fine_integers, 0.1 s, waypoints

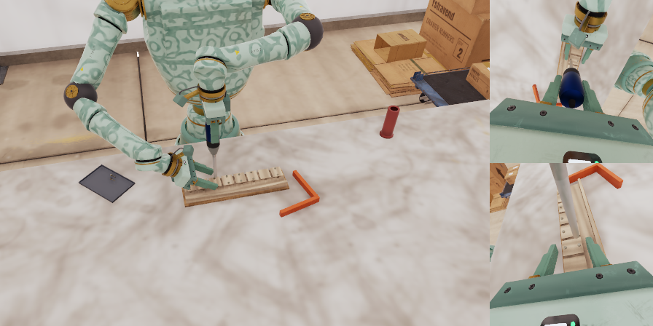R 472 -65 800, -1 81 -59, 100 1 0, 54. L 486 -51 985, 0 -2 -100, -100 -1 0, 37. Base. Camera 1365 -165 1711, -71 16 -69, 22 98 0
47249,-6452,79969,-16459,-16609,-8365,5395,48594,-5139,98468,22175,-21998,237,3709,0,0,0

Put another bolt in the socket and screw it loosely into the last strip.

47149,-9751,82235,-16522,-16531,-8397,5395,48570,-5150,98583,22182,-22000,230,2698,1,21,2
